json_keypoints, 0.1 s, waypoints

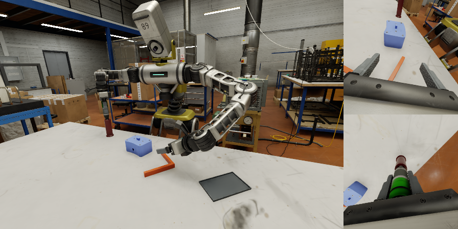R 254 -315 169, 1 0 -100, -62 -79 0, 35. L 370 181 72, -30 -86 -42, -94 33 0, 100. Base. Camera 934 491 406, -86 -44 -28, -44 90 -5
{"right": {"points": [252.9, -314.6, 289.3, 271.0, -293.6, 169.4, 237.4, -336.6, 169.2]}, "left": {"points": [405.9, 283.6, 122.6, 313.3, 200.9, 71.9, 426.5, 161.1, 72.0]}, "base": [0.0, 0.0, 0.000]}

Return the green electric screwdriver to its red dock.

{"right": {"points": [251.1, -313.5, 287.1, 265.9, -296.6, 167.2, 238.6, -331.8, 167.1]}, "left": {"points": [405.8, 282.9, 122.6, 313.2, 200.3, 71.7, 426.4, 160.4, 72.0]}, "base": [-0.3, 0.0, 0.000]}
